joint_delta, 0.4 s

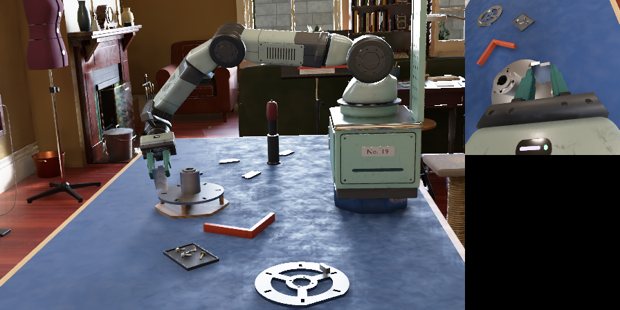R joints 2 77 -18 61 66 88 41, 564 28 103, -18 80 -57, 98 16 -9, 32. Camera 162 1527 528, 13 -96 -25, -99 -12 -5

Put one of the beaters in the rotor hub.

R503510502490502497503468
